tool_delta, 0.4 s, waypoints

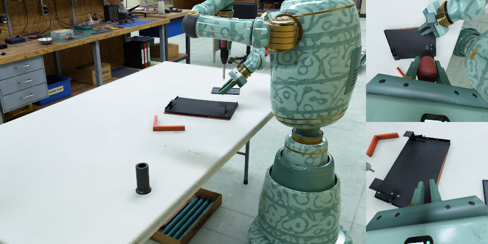R 177 575 1760, -75 65 -8, -16 -7 98, 16. L 175 347 1692, 0 100 1, 81 0 -59, 36. Base. Camera 648, -1 38 92, 100 2 0

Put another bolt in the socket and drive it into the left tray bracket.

R489478501530502483500 L479540560499499500490 B500501500
